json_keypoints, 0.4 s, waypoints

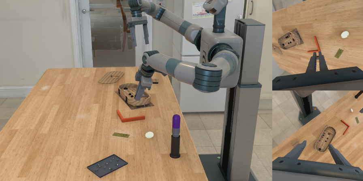R 472 -245 1096, -13 20 -97, 73 69 4, 100. L 511 243 931, 24 -40 -89, -7 91 -42, 11. Base. Camera 562 1777 1562, -3 -93 -36, -100 3 -1
{"right": {"points": [488.1, -269.1, 1212.7, 428.4, -286.2, 1093.7, 515.6, -203.8, 1098.7]}, "left": {"points": [482.7, 290.2, 1037.7, 509.9, 256.7, 924.7, 511.9, 228.9, 937.6]}, "base": [0.0, 0.0, 0.000]}

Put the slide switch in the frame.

{"right": {"points": [534.3, -244.9, 1191.5, 455.9, -206.3, 1093.7, 559.2, -194.2, 1073.1]}, "left": {"points": [487.0, 188.2, 1059.4, 524.9, 142.0, 954.4, 515.5, 119.0, 964.6]}, "base": [0.2, 0.0, 0.000]}
